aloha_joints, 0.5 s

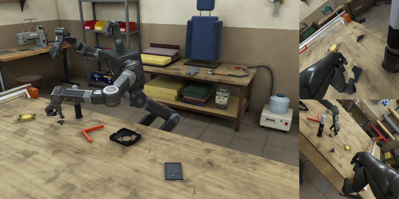R joints 100 71 -52 109 106 -89 -1, 433 -292 291, 0 0 -100, 71 71 0, 31, tips 16 15 108, 16 79 108, 6 44 74, -10 40 66, -21 39 59. L joints 83 44 -75 83 103 -63 -30, 558 155 42, -13 -6 -99, -44 90 0, 31, tips 16 -15 107, 16 -79 108, 6 -43 74, -10 -40 66, -21 -39 60. Torso joints 181. Base. Camera 721 1642 734, -44 -81 -39, -87 48 -2
[1.457, 0.767, -1.313, 1.453, 1.791, -1.096, -0.516, 0.32, 0.016, -0.015, 0.107, 0.016, -0.079, 0.108, 0.006, -0.043, 0.074, -0.010, -0.040, 0.066, -0.021, -0.039, 0.060, 1.746, 1.235, -0.902, 1.906, 1.852, -1.557, -0.022, 0.33, 0.016, 0.015, 0.108, 0.016, 0.079, 0.108, 0.006, 0.044, 0.074, -0.010, 0.040, 0.066, -0.021, 0.039, 0.059, 0.181, 0.000, 0.000, 0.000]

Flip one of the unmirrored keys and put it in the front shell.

[1.440, 0.759, -1.308, 1.432, 1.805, -1.105, -0.571, 0.32, 0.016, -0.015, 0.107, 0.016, -0.079, 0.108, 0.007, -0.044, 0.074, -0.010, -0.041, 0.066, -0.021, -0.039, 0.060, 1.745, 1.234, -0.903, 1.905, 1.851, -1.557, -0.022, 0.33, 0.016, 0.015, 0.108, 0.015, 0.079, 0.108, 0.006, 0.044, 0.074, -0.010, 0.040, 0.065, -0.021, 0.039, 0.059, 0.181, 0.000, 0.000, 0.001]
